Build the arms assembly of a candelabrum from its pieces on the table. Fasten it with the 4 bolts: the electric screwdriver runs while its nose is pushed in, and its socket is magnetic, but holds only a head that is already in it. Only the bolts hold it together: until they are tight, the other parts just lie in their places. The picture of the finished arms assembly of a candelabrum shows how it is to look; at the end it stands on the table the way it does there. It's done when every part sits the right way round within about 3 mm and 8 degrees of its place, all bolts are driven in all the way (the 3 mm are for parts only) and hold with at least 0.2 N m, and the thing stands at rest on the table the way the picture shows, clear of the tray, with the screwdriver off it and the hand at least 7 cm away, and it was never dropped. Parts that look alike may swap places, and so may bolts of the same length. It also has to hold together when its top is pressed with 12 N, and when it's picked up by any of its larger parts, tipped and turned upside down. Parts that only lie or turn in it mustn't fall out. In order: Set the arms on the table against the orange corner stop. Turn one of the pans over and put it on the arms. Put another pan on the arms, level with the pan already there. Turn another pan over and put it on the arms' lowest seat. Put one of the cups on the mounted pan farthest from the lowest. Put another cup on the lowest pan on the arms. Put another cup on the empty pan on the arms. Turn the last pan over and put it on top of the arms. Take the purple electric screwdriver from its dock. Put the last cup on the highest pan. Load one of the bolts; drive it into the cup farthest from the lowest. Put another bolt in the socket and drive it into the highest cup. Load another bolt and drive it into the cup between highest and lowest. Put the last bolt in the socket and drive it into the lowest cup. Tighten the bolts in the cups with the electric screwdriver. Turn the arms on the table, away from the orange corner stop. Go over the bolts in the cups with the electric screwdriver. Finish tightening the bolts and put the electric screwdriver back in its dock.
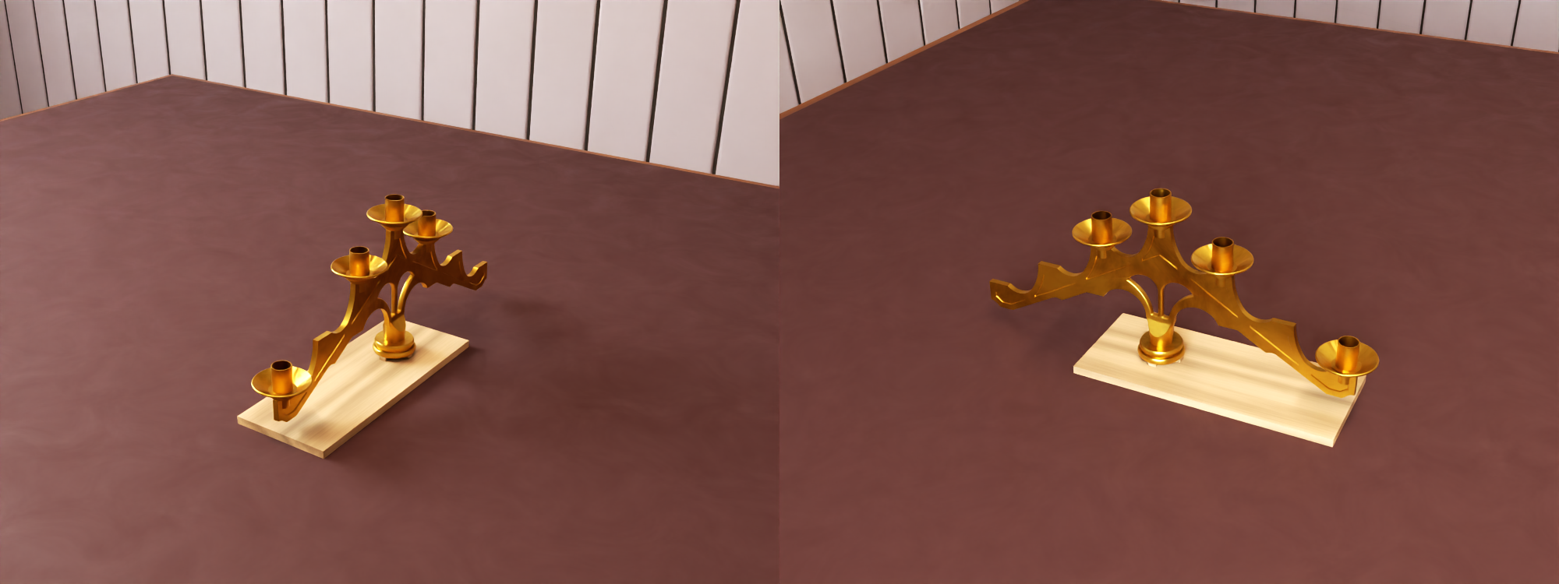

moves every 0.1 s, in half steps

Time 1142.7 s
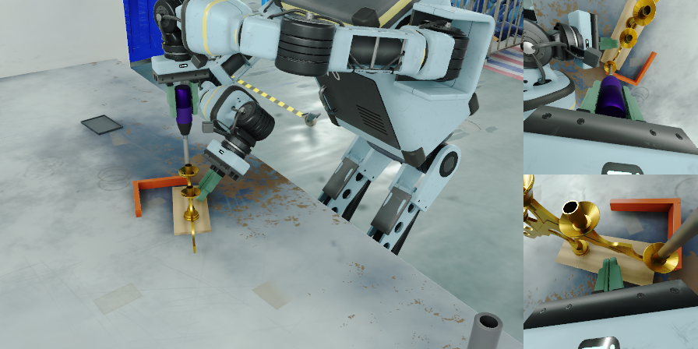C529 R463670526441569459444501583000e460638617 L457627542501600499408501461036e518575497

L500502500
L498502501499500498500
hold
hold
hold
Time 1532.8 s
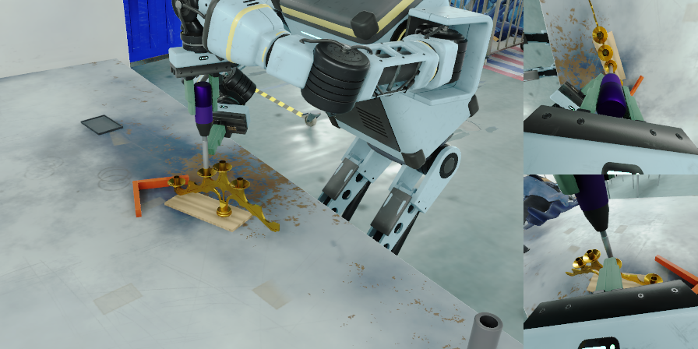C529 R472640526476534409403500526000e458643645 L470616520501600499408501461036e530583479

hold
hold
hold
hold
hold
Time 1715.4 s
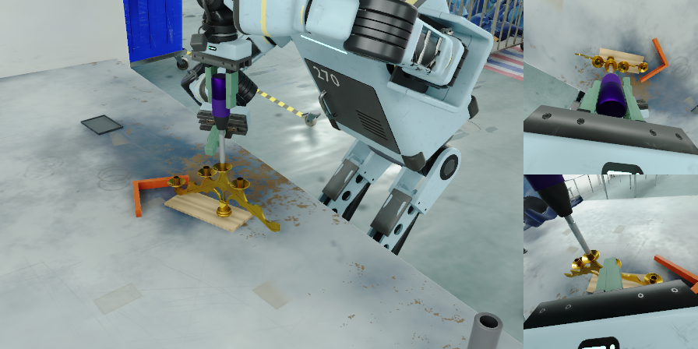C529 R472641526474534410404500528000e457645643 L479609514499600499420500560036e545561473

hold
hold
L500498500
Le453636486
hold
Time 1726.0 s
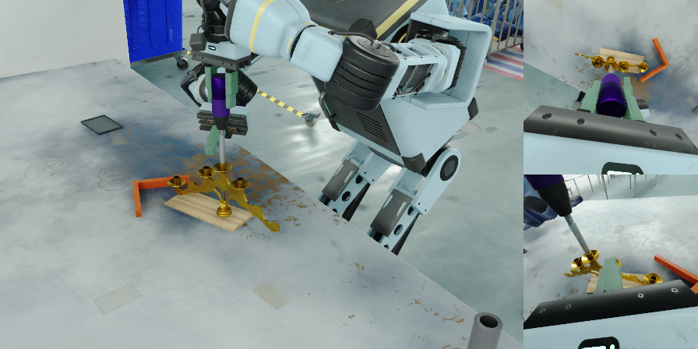C529 R472641526474534410404500528000e457646643 L479609513500600499420500560036e539578471

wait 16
L500500500
hold
L500508500
L500516500
L500510500502502499500
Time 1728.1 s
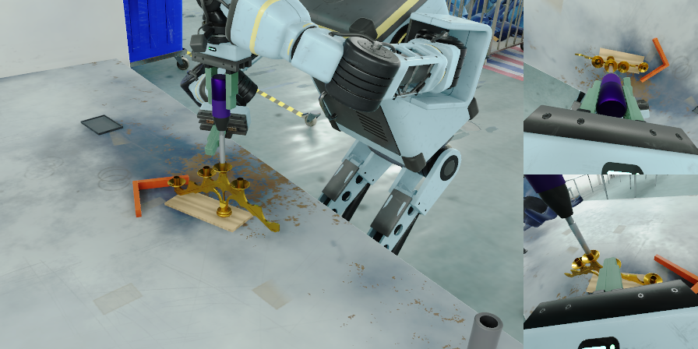C529 R472640526474534410404500528000e457646643 L479610513499600499420500560036e540579471

L498498501
L500500500500500500500
L500504500
hold
hold
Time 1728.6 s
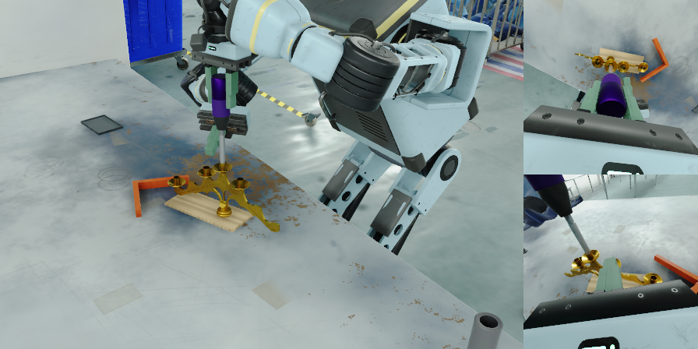C529 R472641526474534410404500528000e457646643 L479609513499600499420500560036e539578471

hold
hold
hold
hold
hold
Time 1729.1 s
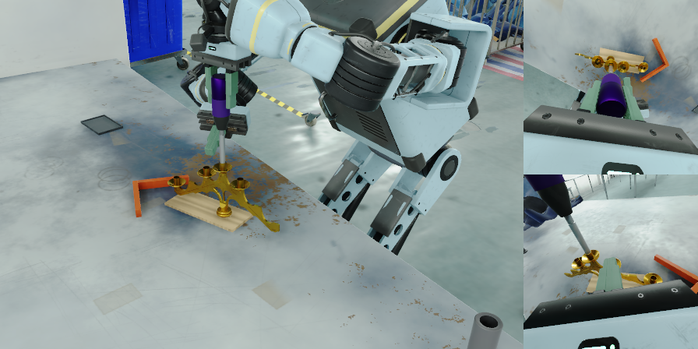C529 R472641526474534410404500528000e457646643 L479609513500600499420500560036e539578471

hold
hold
hold
hold
hold
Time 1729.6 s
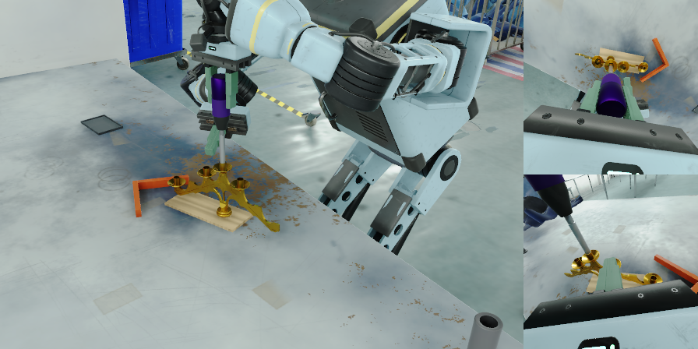C529 R472641526474534410404500528000e457646643 L479609513500600499420500560036e539578471

hold
hold
hold
hold
hold
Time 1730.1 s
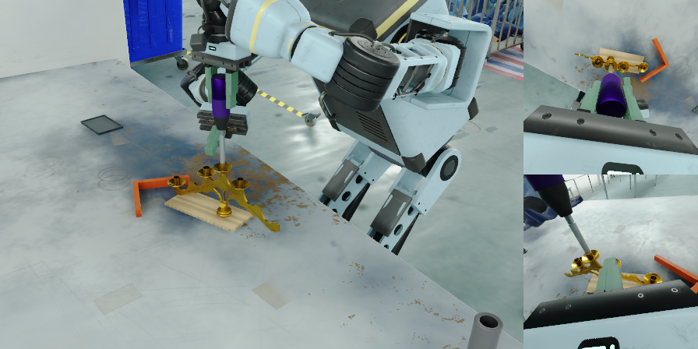C529 R472641526474534410404500528000e457646643 L479609513500600499420500560036e539578471

hold
hold
hold
hold
hold
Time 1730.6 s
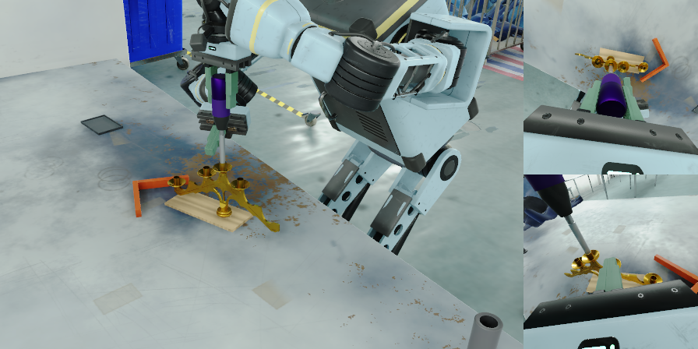C529 R472641526474534410404500528000e457646643 L479609513500600499420500560036e539578471

hold
hold
hold
hold
hold
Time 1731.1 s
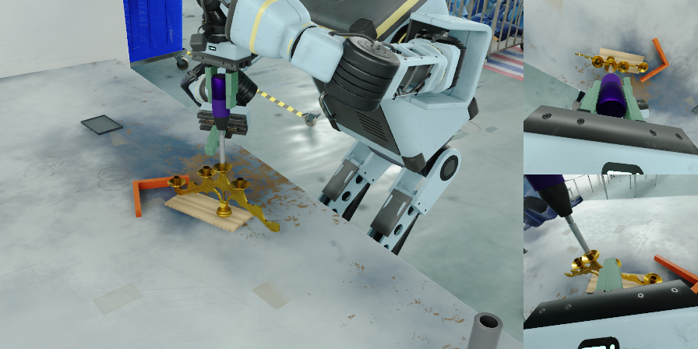C529 R472641526474534410404500528000e457646643 L479609513500600499420500560036e539578471

hold
hold
hold
hold
hold
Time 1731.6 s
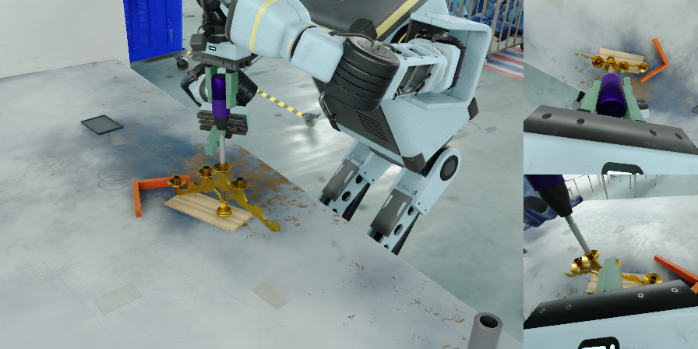C529 R472641526474534410404500528000e457646643 L479609513500600499420500560036e539578471

hold
hold
hold
hold
hold
hold
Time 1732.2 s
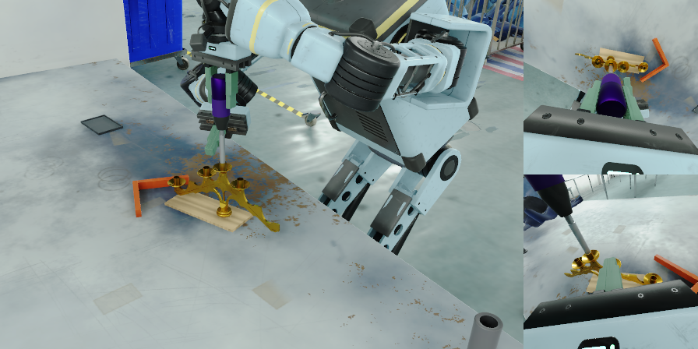C529 R472641526474534410404500528000e457646643 L479609513500600499420500560036e539578471

hold
hold
hold
hold
hold
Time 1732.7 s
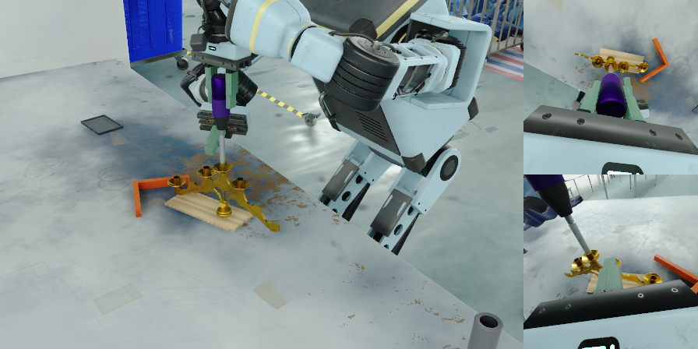C529 R472641526474534410404500528000e457646643 L479609513500600499420500560036e539578471

hold
hold
hold
hold
hold
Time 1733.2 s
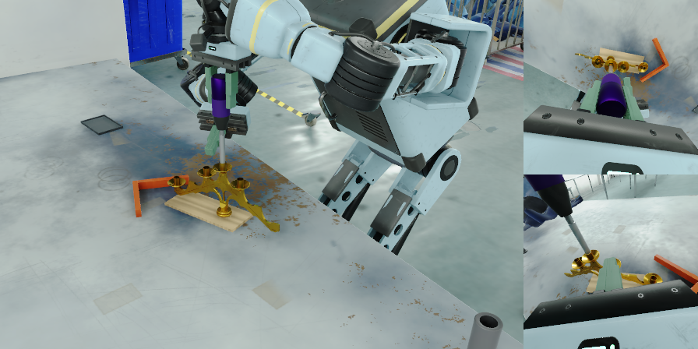C529 R472641526474534410404500528000e457646643 L479609513500600499420500560036e539578471

hold
hold
hold
hold
hold
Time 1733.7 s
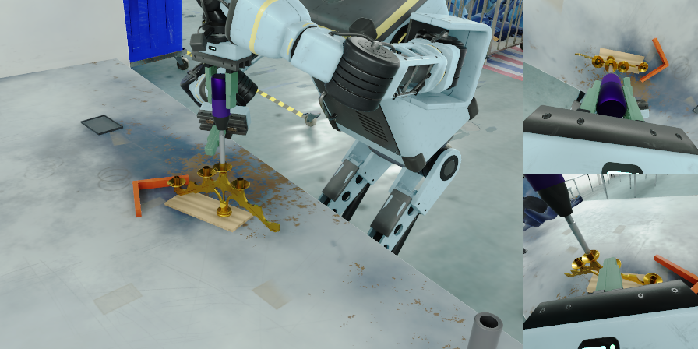C529 R472641526474534410404500528000e457646643 L479609513500600499420500560036e539578471

hold
hold
hold
hold
hold
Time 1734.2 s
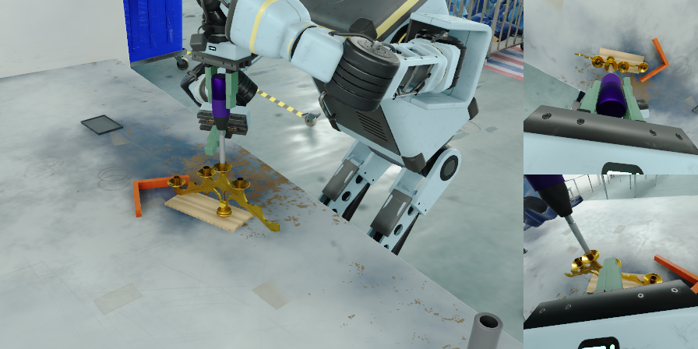C529 R472641526474534410404500528000e457646643 L479609513500600499420500560036e539578471

hold
hold
hold
hold
hold
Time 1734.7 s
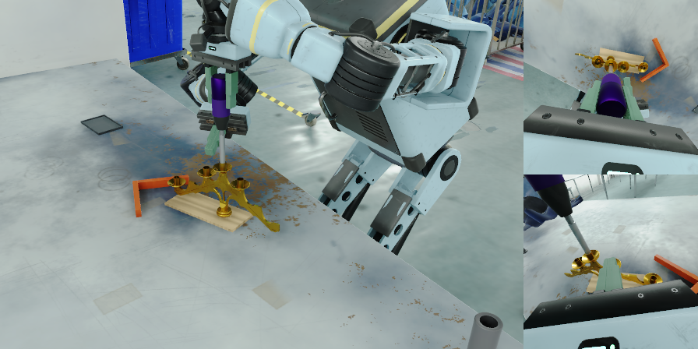C529 R472641526474534410404500528000e457646643 L479609513500600499420500560036e539578471

hold
hold
hold
hold
hold
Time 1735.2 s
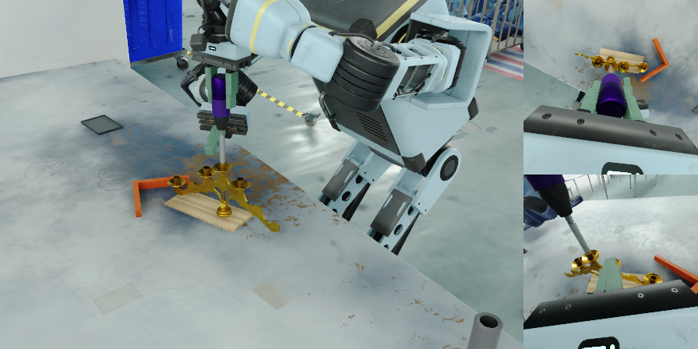C529 R472641526474534410404500528000e457646643 L479609513500600499420500560036e539578471

hold
hold
hold
hold
hold
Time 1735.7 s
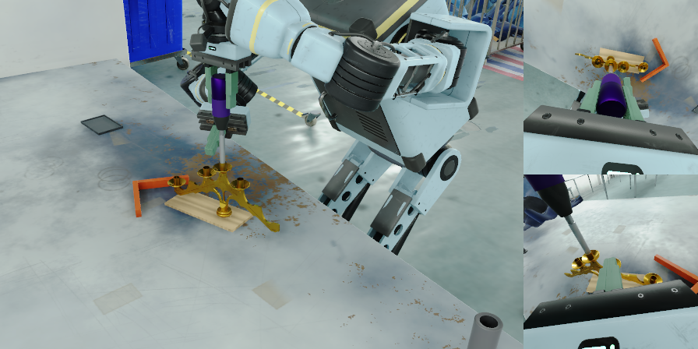C529 R472641526474534410404500528000e457646643 L479609513500600499420500560036e539578471

hold
hold
hold
hold
hold
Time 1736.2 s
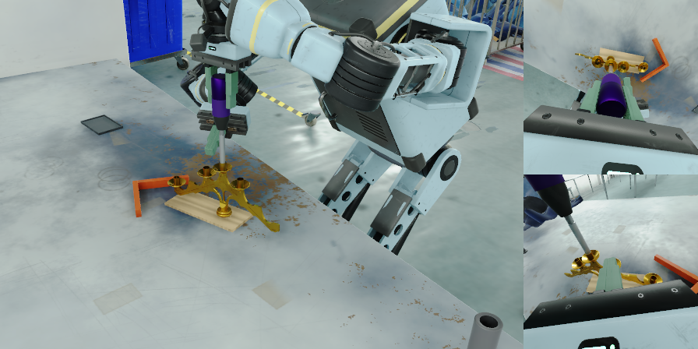C529 R472641526474534410404500528000e457646643 L479609513500600499420500560036e539578471

hold
hold
hold
hold
hold
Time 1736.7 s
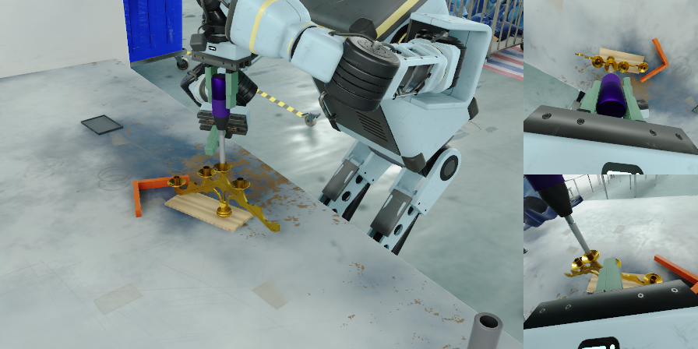C529 R472641526474534410404500528000e457646643 L479609513500600499420500560036e539578471

hold
hold
hold
hold
hold
